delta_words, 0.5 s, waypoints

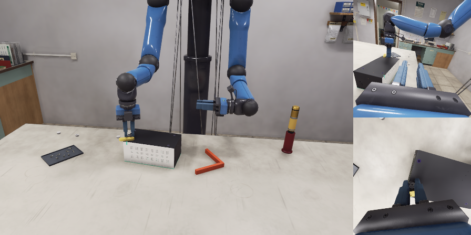R -193 498 986, 0 100 -1, 98 1 19, 17. L 108 407 1107, -99 -1 12, 12 0 99, 27. Base. Camera 609, 1 39 92, 100 -1 0

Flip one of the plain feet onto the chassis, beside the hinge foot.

R right 0 tipaway 0 open 15 L right 0 B500500500
